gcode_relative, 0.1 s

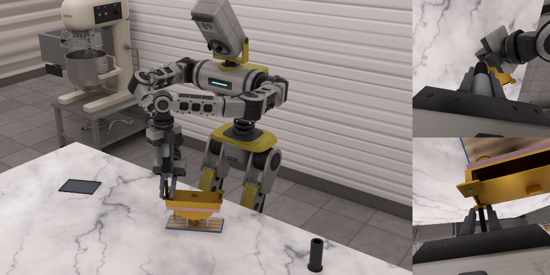R 554 106 133, 58 33 -74, -50 87 0, 25. L 551 105 268, 1 -1 -100, -97 25 -1, 31. Base. Camera 1643 1178 1031, -71 -58 -41, -63 78 -2

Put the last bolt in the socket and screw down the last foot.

T1 G91 G1 X0.0 Y0.0 Z0.0 A0.0 B0.0 C0.0 S0.0
T2 G91 G1 X0.0 Y0.0 Z0.0 A0.0 B0.0 C0.0 S20.7
